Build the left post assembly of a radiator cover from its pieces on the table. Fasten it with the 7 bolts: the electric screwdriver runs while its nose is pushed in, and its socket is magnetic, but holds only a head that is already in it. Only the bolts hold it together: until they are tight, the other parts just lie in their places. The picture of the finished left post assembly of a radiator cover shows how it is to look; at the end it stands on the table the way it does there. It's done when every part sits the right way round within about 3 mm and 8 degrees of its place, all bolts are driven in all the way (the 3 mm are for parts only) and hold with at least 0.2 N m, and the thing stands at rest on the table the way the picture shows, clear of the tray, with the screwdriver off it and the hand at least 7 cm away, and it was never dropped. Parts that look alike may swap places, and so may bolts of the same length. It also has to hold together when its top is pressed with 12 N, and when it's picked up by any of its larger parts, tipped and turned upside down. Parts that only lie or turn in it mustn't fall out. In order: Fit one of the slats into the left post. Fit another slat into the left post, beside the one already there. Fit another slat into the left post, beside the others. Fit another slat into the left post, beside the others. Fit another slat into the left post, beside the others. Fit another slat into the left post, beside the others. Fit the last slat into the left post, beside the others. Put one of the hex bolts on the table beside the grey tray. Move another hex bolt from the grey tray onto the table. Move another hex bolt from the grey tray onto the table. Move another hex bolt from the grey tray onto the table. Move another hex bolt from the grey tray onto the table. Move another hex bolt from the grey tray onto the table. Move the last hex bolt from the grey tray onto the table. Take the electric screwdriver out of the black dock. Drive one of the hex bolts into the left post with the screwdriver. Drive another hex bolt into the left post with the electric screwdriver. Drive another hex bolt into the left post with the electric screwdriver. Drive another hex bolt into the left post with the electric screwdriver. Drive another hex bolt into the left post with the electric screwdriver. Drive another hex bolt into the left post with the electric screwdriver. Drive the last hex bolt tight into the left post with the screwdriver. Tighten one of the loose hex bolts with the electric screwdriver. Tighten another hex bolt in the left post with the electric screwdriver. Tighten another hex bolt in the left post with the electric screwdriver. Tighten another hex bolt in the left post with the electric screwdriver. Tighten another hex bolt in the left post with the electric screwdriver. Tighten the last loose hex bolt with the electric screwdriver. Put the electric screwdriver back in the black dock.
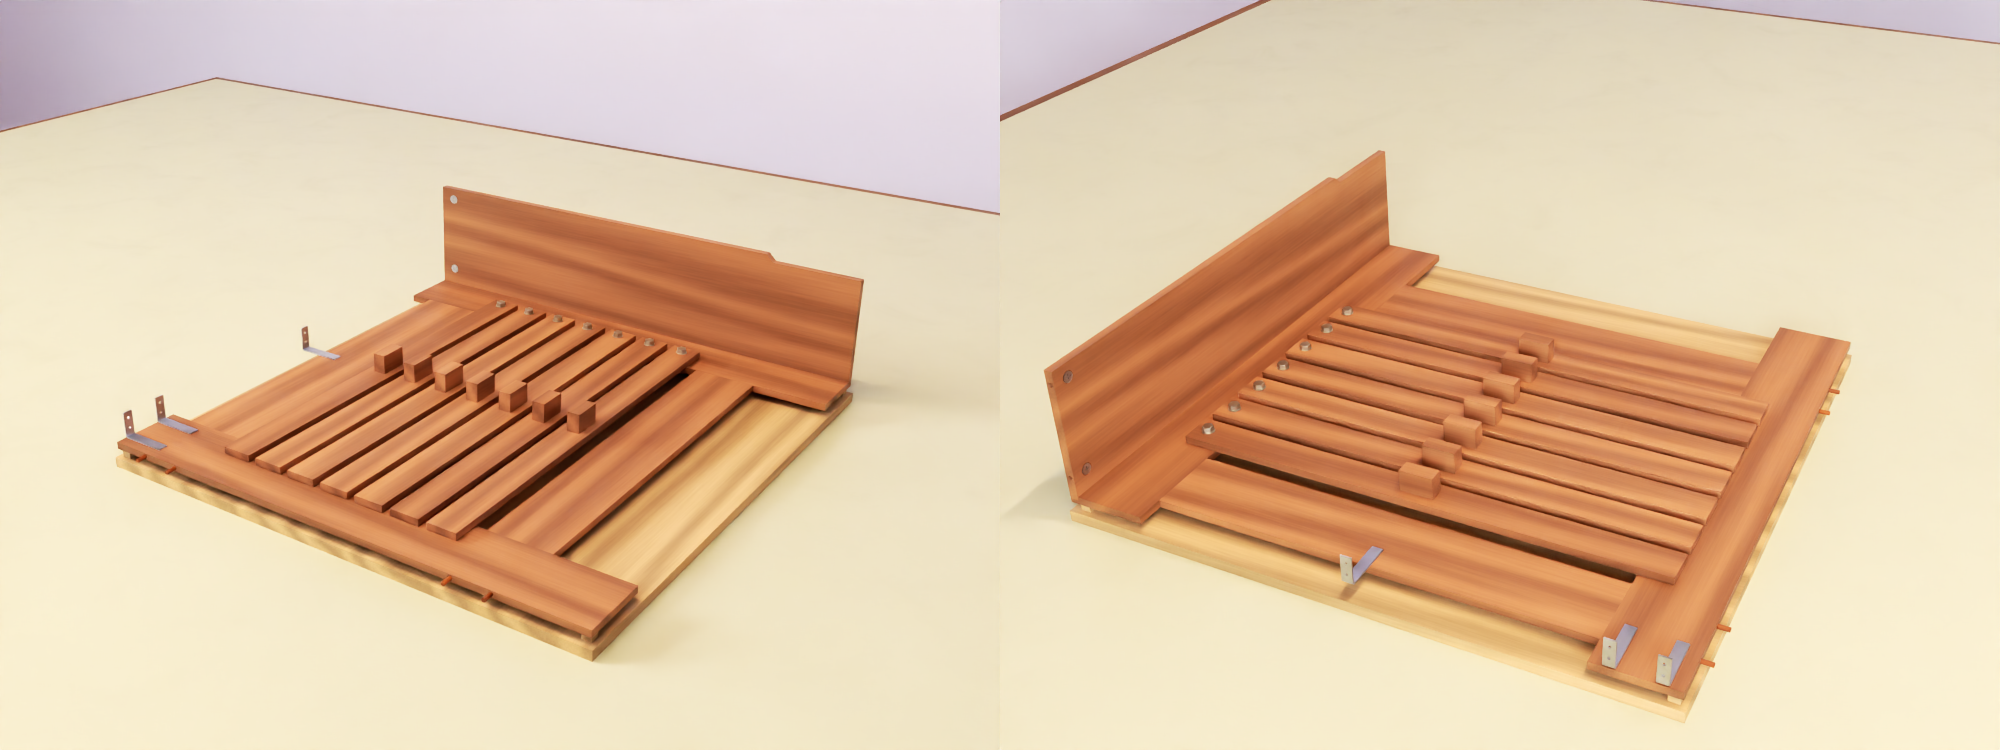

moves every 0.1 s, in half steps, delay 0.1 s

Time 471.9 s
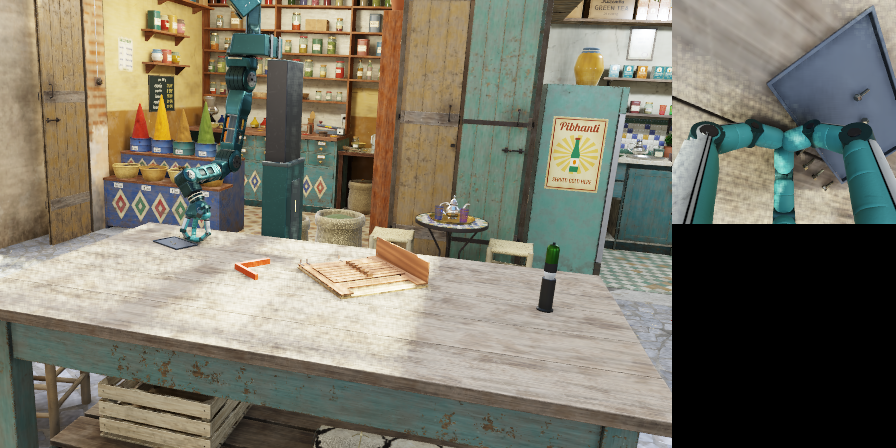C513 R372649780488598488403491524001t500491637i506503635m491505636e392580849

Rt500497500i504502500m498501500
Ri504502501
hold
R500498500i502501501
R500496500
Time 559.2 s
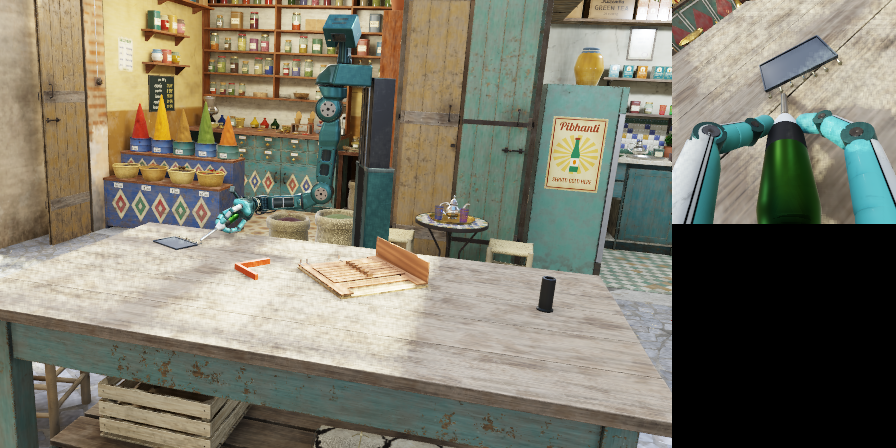C513 R396636799439544434481573566026t500480651i520511651m482511651e491607841

R491502493500496500500t501526485i464477471m534485477
R491502493500496500500t501526485i464477471m534485477
R492500495500496500500t501526485i465477471m534485477
R494500496t501526485i465477471m534485477
Rt501526485i465477471m534485477
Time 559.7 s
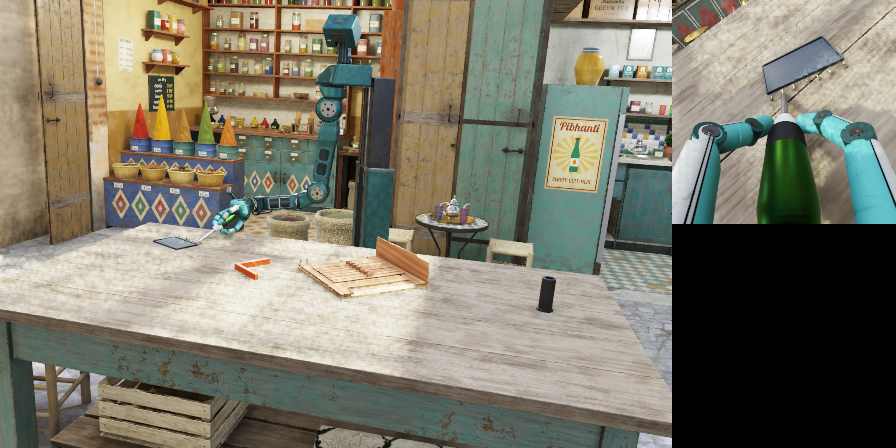C513 R393636797441544432479573565026t500480651i520511651m482511651e487606842

R499500498t501526485i465477471m534485477
R497500499t501526485i465477471m534485477
R497500497t501526485i465477471m534485477
R497498497t501526485i465477471m534485477
R497498497t501526485i465477471m534485477
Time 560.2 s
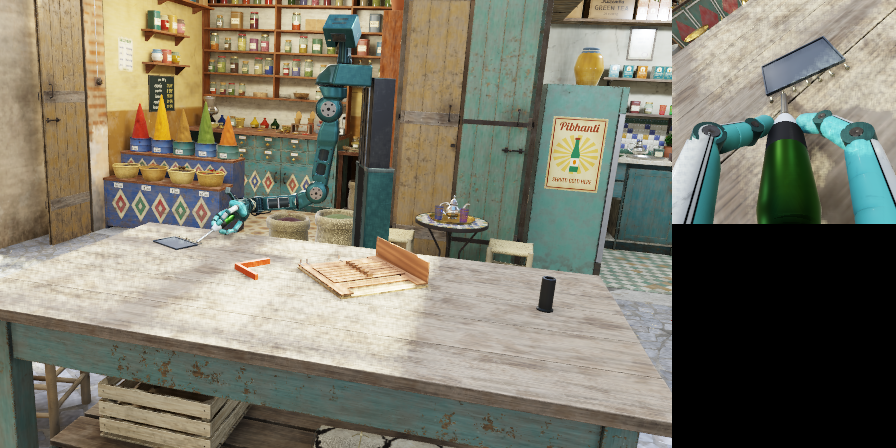C513 R393637796441544432479573565026t500480651i519511651m482511651e486606842

R497498497t501526485i465477471m534485477
R497498497t501526485i465477471m534486477
R496498495t501526485i465477471m534486477
R496498495496502495500t501526485i465477471m534486477
R499496498491506488500t501526485i465477473m534486477
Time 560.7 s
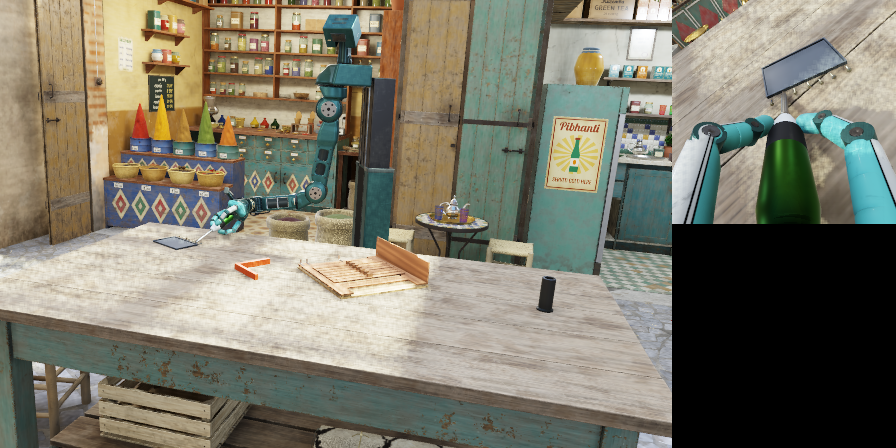C513 R392636795441544432479573565026t500480651i519511651m482511651e486606842

R499498498491508486500t501526485i466478473m534486477
R499498496490506489500t501526485i465477472m534486477
R499498498497500499500t501526485i465477472m534486477
R501498497510494511500t501526485i466477473m534486477
R499496498518488521500t501526485i466478473m534486477
